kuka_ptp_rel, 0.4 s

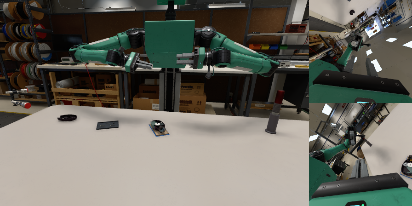R joints 55 64 -71 131 -43 28 -29, 412 -74 1069, 0 98 -20, 77 -12 -62, 5. L joints 37 59 -47 128 -41 35 -111, 431 80 1110, 0 -100 -3, 74 -2 67, 35. Torso joints 666. Base. Camera 1291 103 1170, -93 -16 -33, -17 99 0

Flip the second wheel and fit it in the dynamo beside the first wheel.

R: PTP_REL {A1 -1.27, A2 -8.18, A3 2.90, A4 -1.73, A5 5.21, A6 -4.68, A7 0.97}
R: GRIP(0.0)
L: PTP_REL {A1 2.71, A2 -4.41, A3 -3.75, A4 0.43, A5 -5.24, A6 -4.12, A7 2.10}
